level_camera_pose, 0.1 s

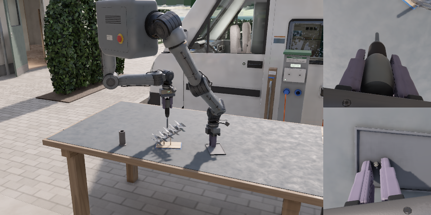R 306 804 1708, 0 100 -1, 32 -1 -95, 15. L 30 612 1890, 0 100 0, -96 0 -29, 37. Base. Camera 820, 0 31 95, 100 1 0
R577701677500600499532499405015 L507653722500600500404500471037 B500500500

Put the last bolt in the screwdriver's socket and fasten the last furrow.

R576699677500600500532499405011 L507653722500600500404500471000
